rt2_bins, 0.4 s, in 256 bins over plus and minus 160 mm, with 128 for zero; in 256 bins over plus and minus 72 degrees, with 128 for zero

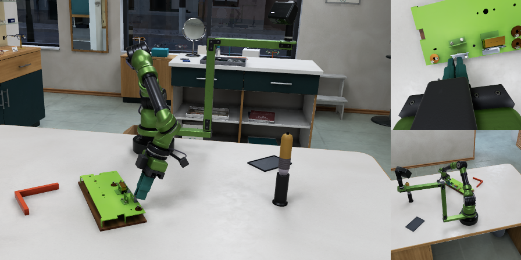R 502 72 51, 20 -32 -93, -85 -53 0, 6. Camera 1586 345 612, -95 -10 -31, -12 99 4

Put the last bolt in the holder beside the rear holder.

0 128 128 126 128 128 128 254
